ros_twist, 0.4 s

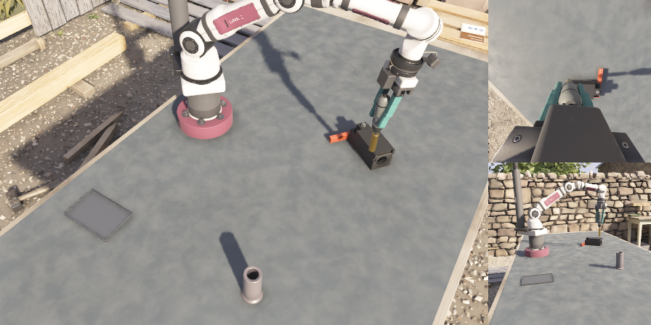R 397 -301 207, -15 2 -99, -9 100 3, 30. Camera -66 -1007 880, 13 67 -73, 98 -18 0

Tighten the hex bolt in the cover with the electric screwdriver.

twist: {linear: {x: 0.070, y: 0.205, z: -0.006}, angular: {x: -0.04, y: 0.15, z: -0.45}}
gripper: {position: 0.000}
